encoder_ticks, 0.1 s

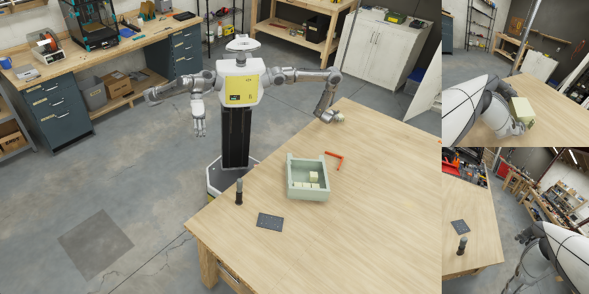R joints 72 72 -28 105 -104 99 -137, 576 -276 521, 0 0 -100, 100 0 0, 104, tips 9 -10 133, 25 112 135, 7 113 135, -11 113 131. L joints 1 92 -96 100 43 -65 -102, -35 814 31, -8 82 -57, 100 10 0, 45, tips 14 -20 134, 26 -81 136, 6 -81 136, -11 -43 71. Torso joints 768. Base. Camera 1860 -277 1554, -73 6 -68, 9 100 -1
2870,2872,1725,3239,870,3178,485,104,9,-10,133,25,112,135,7,113,135,-11,113,131,2061,3090,958,3189,2542,1303,887,45,14,-20,134,26,-81,136,6,-81,136,-11,-43,71,768,0,0,2048

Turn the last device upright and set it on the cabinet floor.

2870,2873,1725,3239,870,3178,485,104,9,-10,133,25,112,135,7,113,135,-11,113,131,2061,3090,958,3189,2542,1303,887,29,14,-33,131,25,-75,134,6,-75,133,-11,-43,70,768,0,0,2048
